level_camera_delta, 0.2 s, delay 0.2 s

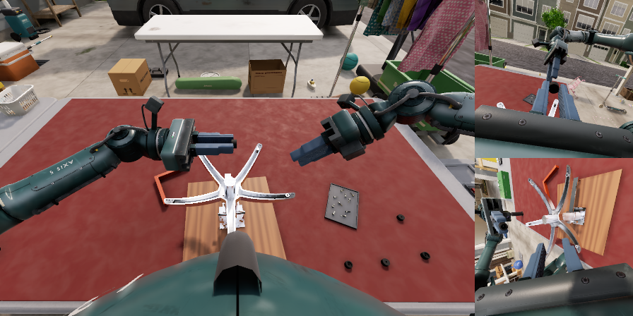R 138 329 307, -76 64 -2, 61 73 29, 30. L -20 290 310, 100 -1 -1, -1 0 -100, 18. Base. Head 0 47. Camera 615, 0 73 68, 100 0 0

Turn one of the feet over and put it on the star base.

R436473502478512558500 L500500500500500500496 B500500500
